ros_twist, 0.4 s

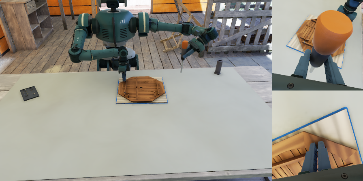R 322 59 38, 0 0 -100, -97 23 0, 5. L 405 442 247, 13 -79 -60, -99 -17 1, 29. Base. Camera 1610 95 793, -83 3 -55, 5 100 -1

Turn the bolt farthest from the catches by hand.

right_twist: {linear: {x: -0.002, y: -0.002, z: -0.026}, angular: {x: 0.00, y: 0.00, z: 0.00}}
right_gripper: {position: 0.000}
left_twist: {linear: {x: 0.000, y: 0.000, z: 0.000}, angular: {x: 0.00, y: 0.00, z: 0.00}}
left_gripper: {position: 0.000}
cmd_vel: {linear: {x: 0.000, y: 0.000}, angular: {z: 0.000}}
